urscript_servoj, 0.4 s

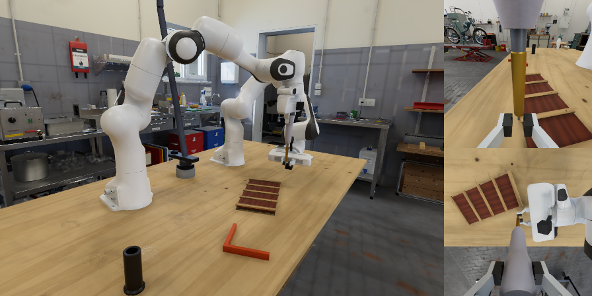R joints 30 24 26 90 -11 69 58, 475 164 324, 0 0 -100, 0 100 0, 35. L joints -62 44 59 145 79 46 13, 474 175 123, 17 -98 -14, -98 -18 0, 14. Camera 904 -931 464, -57 79 -23, 81 59 2
servoj([0.5229, 0.4132, 0.4556, 1.5700, -0.1893, 1.2017, 1.0088]) # right
rq_move(145) # right
servoj([-1.0840, 0.7731, 1.0316, 2.5308, 1.3861, 0.8075, 0.2261]) # left
rq_move(212) # left

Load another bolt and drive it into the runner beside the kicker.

servoj([0.5140, 0.3865, 0.4583, 1.6131, -0.1802, 1.1830, 1.0065]) # right
rq_move(177) # right
servoj([-1.1248, 0.7223, 1.0321, 2.5520, 1.3454, 0.8344, 0.2419]) # left
